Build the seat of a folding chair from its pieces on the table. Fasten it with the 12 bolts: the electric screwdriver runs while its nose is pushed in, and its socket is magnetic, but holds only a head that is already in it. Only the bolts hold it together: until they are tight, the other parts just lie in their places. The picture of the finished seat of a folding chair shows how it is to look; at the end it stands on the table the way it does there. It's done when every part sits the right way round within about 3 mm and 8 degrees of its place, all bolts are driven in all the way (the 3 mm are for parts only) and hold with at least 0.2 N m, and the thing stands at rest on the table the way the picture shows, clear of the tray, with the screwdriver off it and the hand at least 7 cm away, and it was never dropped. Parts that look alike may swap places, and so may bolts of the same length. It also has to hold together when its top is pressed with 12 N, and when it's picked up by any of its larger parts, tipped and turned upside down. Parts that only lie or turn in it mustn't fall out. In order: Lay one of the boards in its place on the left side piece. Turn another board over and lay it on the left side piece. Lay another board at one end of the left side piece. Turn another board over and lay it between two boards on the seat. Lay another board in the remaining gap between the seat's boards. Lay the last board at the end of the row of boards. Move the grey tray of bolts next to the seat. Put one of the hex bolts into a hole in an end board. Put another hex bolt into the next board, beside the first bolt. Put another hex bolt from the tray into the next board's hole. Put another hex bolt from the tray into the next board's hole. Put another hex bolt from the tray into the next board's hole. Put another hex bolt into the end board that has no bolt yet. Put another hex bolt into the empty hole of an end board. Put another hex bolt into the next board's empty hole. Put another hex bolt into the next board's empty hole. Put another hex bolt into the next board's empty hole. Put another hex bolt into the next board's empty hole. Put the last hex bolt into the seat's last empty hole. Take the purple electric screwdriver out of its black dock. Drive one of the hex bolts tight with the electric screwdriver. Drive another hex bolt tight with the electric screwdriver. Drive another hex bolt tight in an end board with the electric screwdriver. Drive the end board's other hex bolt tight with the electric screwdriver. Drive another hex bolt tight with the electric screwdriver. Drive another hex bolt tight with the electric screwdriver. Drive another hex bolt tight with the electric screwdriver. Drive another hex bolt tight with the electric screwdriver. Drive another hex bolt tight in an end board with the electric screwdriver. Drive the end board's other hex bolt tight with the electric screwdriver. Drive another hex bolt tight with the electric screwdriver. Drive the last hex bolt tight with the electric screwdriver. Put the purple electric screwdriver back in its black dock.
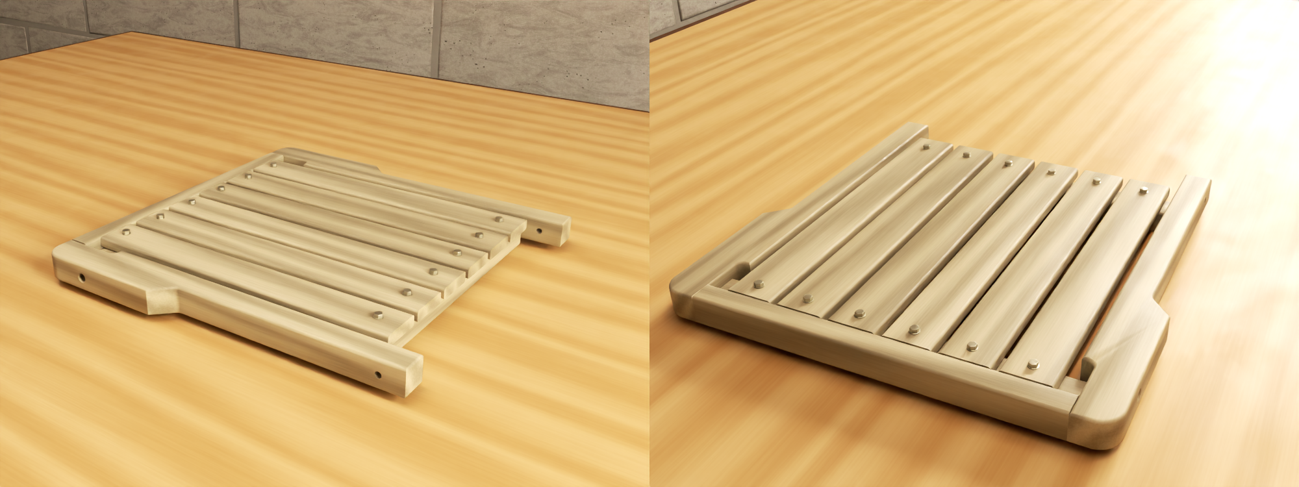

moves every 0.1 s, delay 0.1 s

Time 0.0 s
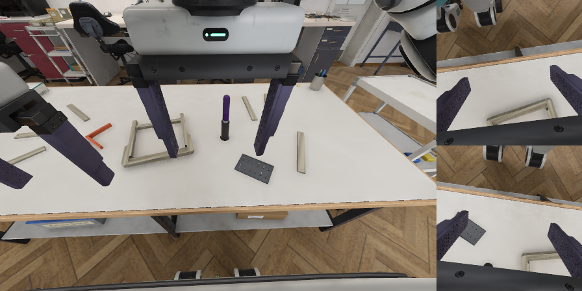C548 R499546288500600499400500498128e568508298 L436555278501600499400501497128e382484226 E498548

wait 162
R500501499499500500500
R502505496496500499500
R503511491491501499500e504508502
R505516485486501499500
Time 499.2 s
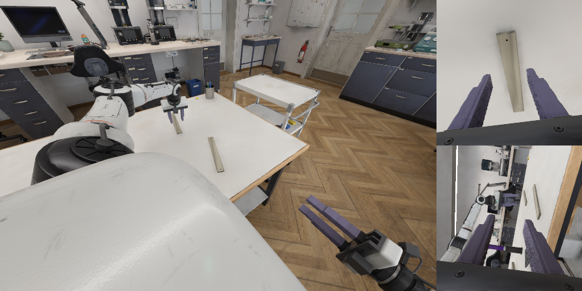C542 R565605301443500582499600500046e598577177 L436622441484591539408501461056e429545344 E555542

L498522498
L498525499
L499523499
L500518499
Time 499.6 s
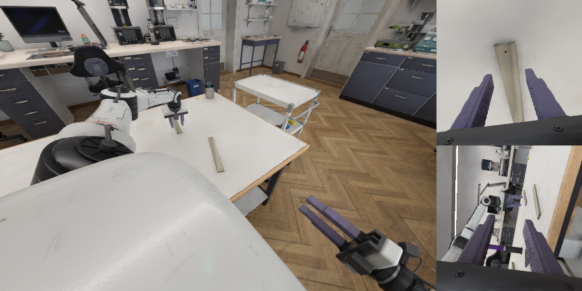C542 R565605301443500582499600500046e598577177 L435631441484591539408501461052e430548344 E555542

L500512500
L500508500
L500506500
L500505500
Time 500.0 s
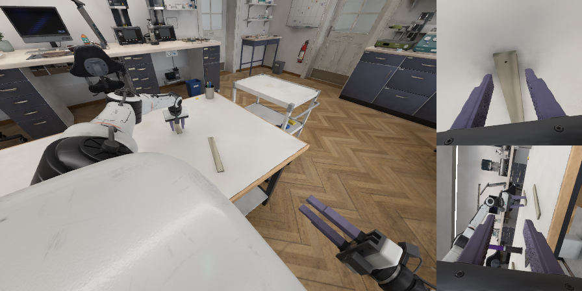C542 R565605301443500582499600500046e598577177 L435636440484591539408501461052e432551345 E555542

hold
hold
L500500500500500500460
L500500500500500500460
L500500500500500500460
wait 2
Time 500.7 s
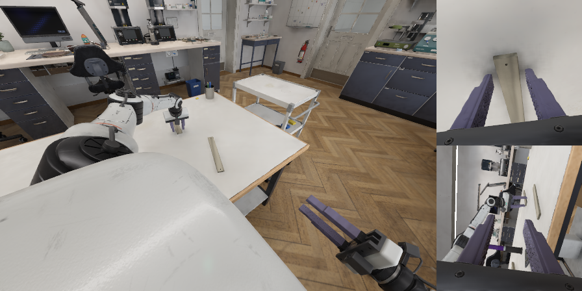C542 R565605301443500582499600500046e598577177 L435637440484591539408501461052e433552345 E555542

L500500500500500500463
hold
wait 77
R498500502500500500504 L500497500
R492500511 L500488500
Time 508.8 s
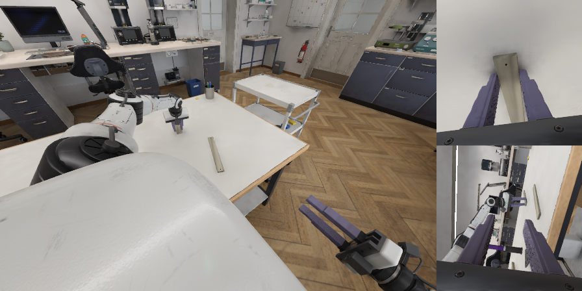C542 R565605301443500582499600500046e598577177 L435637440484591539408501461033e433552345 E555542

R485501521 L500476500
R481501528 L500464500
R479500530 L500457500
R482500526 L500453500
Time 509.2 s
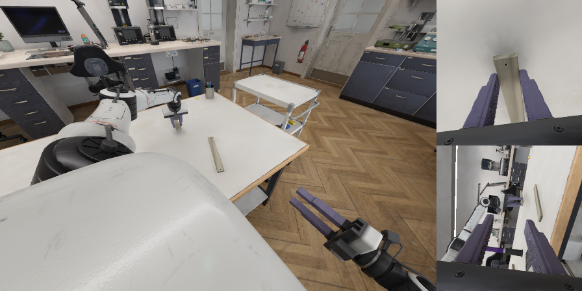C542 R559605309443500582499600500050e596579184 L435627440484591539408501461033e429547344 E555542

R487500518 L500452500
R492500511 L499451500
R495500507 L500451500
R497500505 L500452501
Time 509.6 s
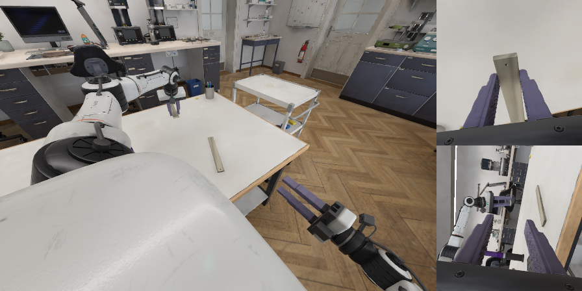C542 R553605318443500582499600500050e593581192 L435606440484591539408501461033e425541342 E555542

R497500503 L501453501
L501453501
R500500500 L500454500e512493506
L500457500
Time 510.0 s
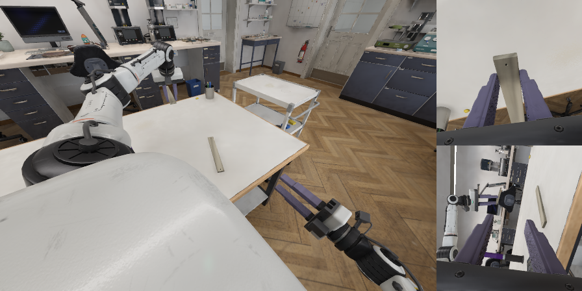C542 R552605319443500582499600500050e593581193 L435585440485591539408501461033e427539344 E555542

R500500500 L500462500
L500472501
L500480501
L500487500
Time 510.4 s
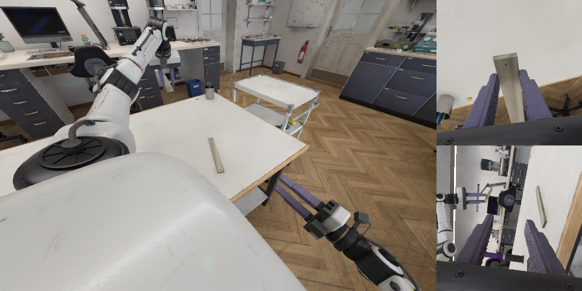C542 R552606319443500582499600500050e592582194 L435569440485591539408501461033e433537346 E555542

L499491500
L500494501
L500496501
hold
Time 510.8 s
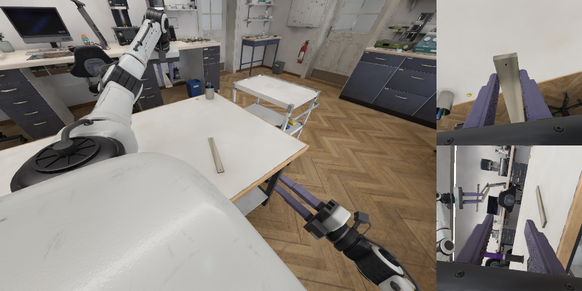C542 R552606319443500582499600500050e592582194 L435565440484591539408501461033e436536347 E555542

hold
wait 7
B499500500
B495500500
B489500500
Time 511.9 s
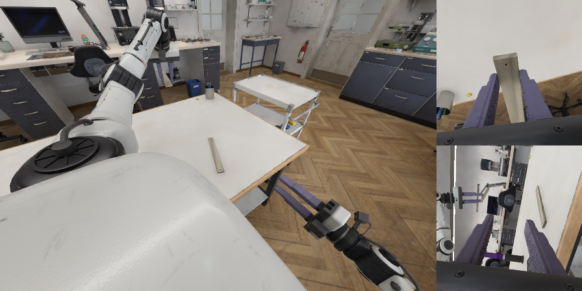C542 R552606319443500582499600500050e592582194 L435564440484591539408501461033e436536347 E555542

B482500500
B476500501
L499499499 B469500501
R499500500 B464500501
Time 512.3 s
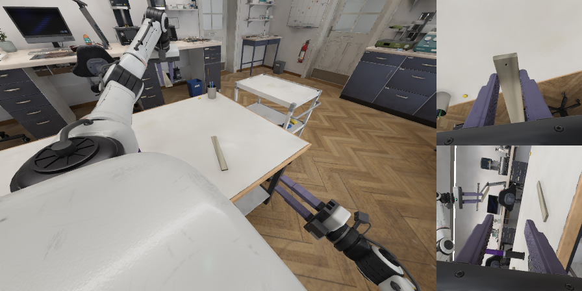C542 R552606319443500582499600500050e592582194 L435564440484591539408501461033e436536347 E555542

B458500501
B453500501
B448500500
L500499500 B444500501
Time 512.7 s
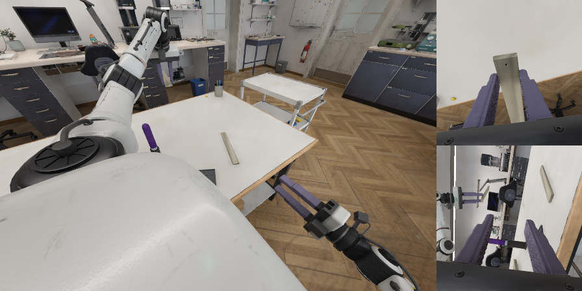C542 R552606319443500582499600500050e592582194 L435564440484591539408501461033e435536347 E555542

L499499500 B441500501
B437500501
L499500500 B434500501
R499499500 B432500502
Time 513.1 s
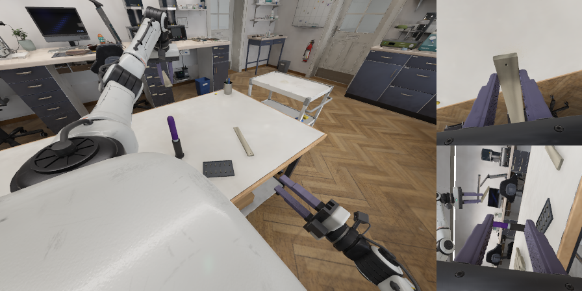C542 R552606319443500582499600500050e592582194 L435564440484591539408501461033e435536347 E555542

B430500502
B429500501
B429500501
B429500501
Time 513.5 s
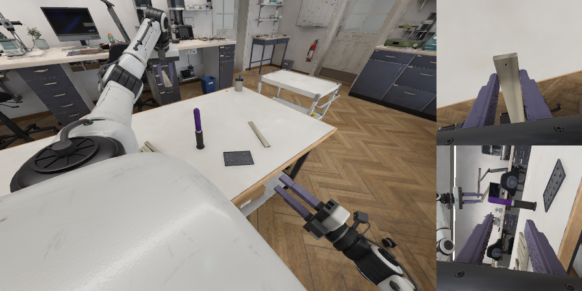C542 R552606319443500582499600500050e592582194 L435564440484591539408501461033e436536347 E555542

B430500501
B431500501
B433499502
B435499502
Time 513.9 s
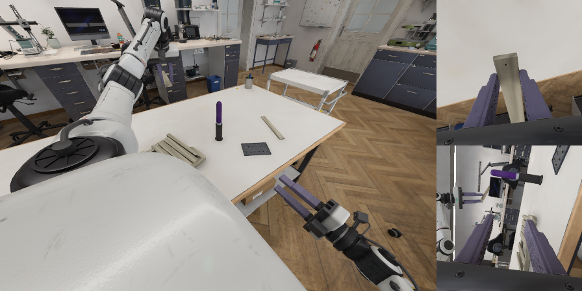C542 R552606319443500582499600500050e592582194 L435564440484591539408501461033e436536347 E555542

B438500501
B442501501
B447500501
B451500501
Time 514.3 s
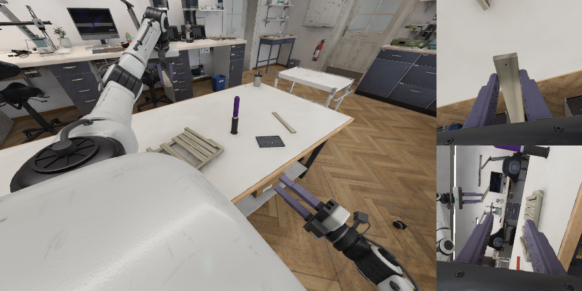C542 R552606319443500582499600500050e592582194 L435564440484591539408501461033e436536347 E555542

B455500501
R501500500 L501500500 B461500501
L502500501 B467500500
R502501500 B473500500
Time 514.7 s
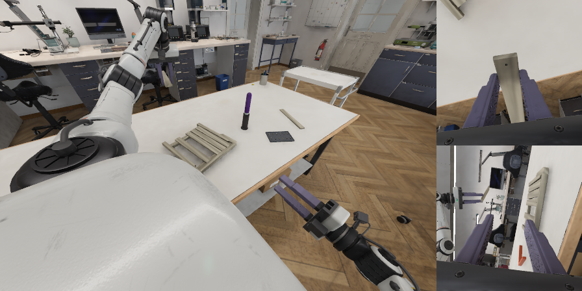C542 R552606319443500582499600500050e593582194 L435564440484591539408501461033e436536347 E555542

B479500500
B485500501
B491500500
hold
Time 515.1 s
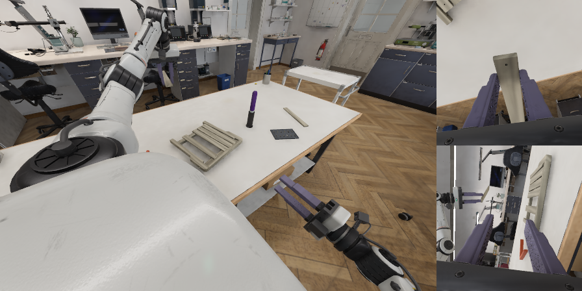C542 R552606319443500582499600500050e592582194 L435564440484591539408501461033e436536347 E555542

hold
hold
hold
hold
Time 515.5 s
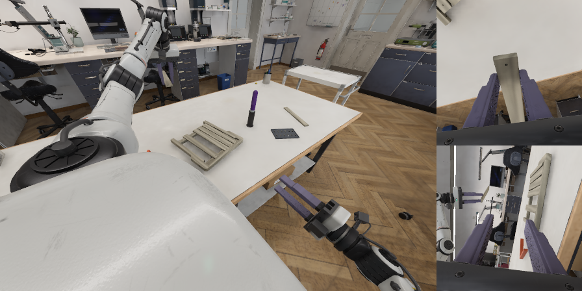C542 R552606319443500582499600500050e592582194 L435564440484591539408501461033e436536347 E555542

hold
L500500500
hold
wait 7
L504502498500504500500
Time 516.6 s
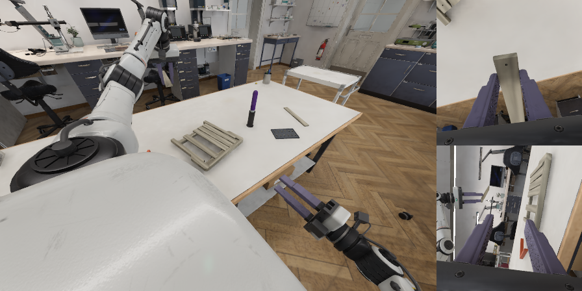C542 R552606319443500582499600500050e592582194 L435564440484591539408501461033e436536347 E555542

L511505494500511500500
L518508489500519500500
L523511484500526500500
L528513480500530499500
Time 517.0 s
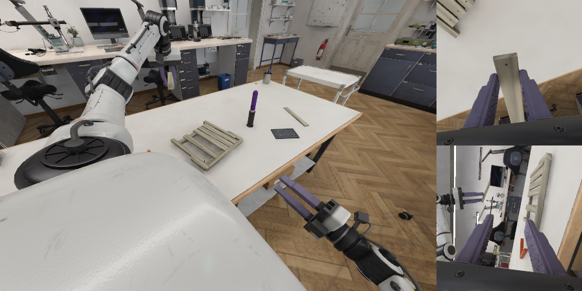C542 R552606319443500582499600500050e592582194 L441567437492590542402500481033e429537344 E555542

L531514478499532499500
L531515478499532499500
L531515479499532499500
L530515479499532499500
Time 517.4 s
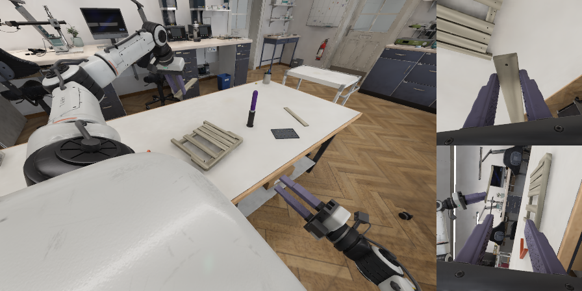C542 R552606319443500582499600500050e592582194 L454574428512591540404500528033e415533336 E555542

L530515478500532499500
L529515478500532500500
L529515478500532500500
L529515477500531499500
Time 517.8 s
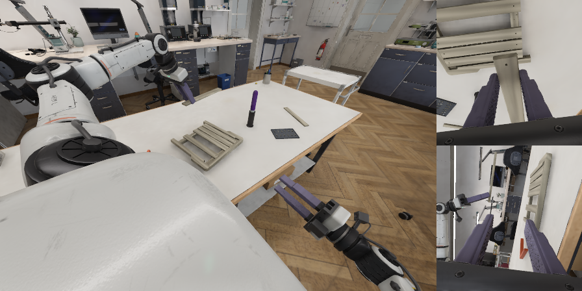C542 R552606319443500582499600500050e592582194 L467580418530591529429500571033e411531333 E555542

L528515477500531500500
L527515476500532500500
L528515477500532500500
L527515477500531500500
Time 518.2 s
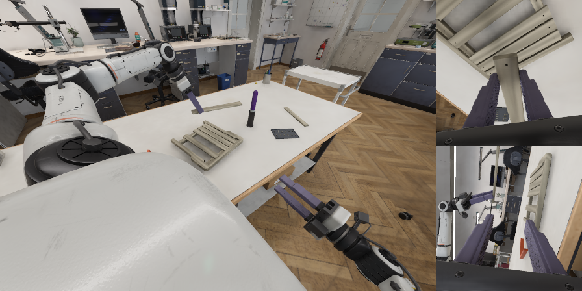C542 R552606319443500582499600500050e592582194 L480587408540591512471501596033e413533334 E555542

L527515475500531500500
L526515475500531500500
L525515476500531500500
L525515476500531499500
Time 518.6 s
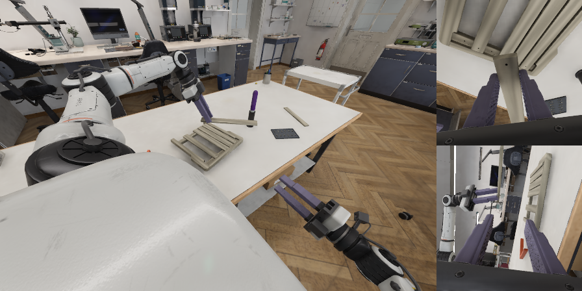C542 R552606319443500582499600500050e592582194 L491594397541591492519501598033e420537340 E555542

L525514476500531499500
L523513477500531500500
L522513479500530500500e529510512
L518512482500525500500
